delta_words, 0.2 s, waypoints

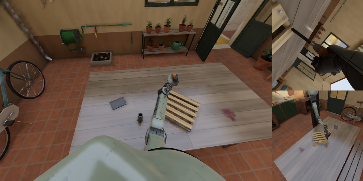R 398 642 668, 96 4 26, -26 6 96, 0, tips 44 76 123, 27 49 77, 7 48 77, -13 45 71. Base. Head 50 50. Camera 845, 0 77 64, 100 0 0

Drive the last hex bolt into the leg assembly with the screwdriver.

R left 4 up 2 tipright 1t499502499i501507493m499507496r499502498 B500500500 E499500
